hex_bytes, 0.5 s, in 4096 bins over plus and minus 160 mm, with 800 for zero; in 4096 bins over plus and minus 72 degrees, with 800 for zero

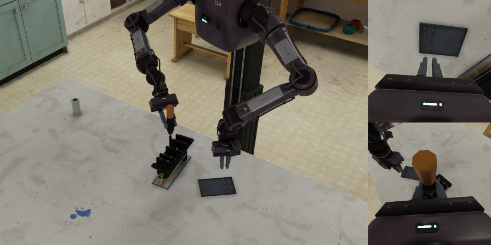R -43 1092 1409, 31 64 -70, -91 0 -40, 28. L 184 1246 1332, 0 100 0, -99 0 -14, 12. Base. Camera 1332, 1 61 79, 100 -1 0

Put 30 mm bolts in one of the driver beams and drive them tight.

7DD80680D800800800FEF800800800800800800E3D800800800
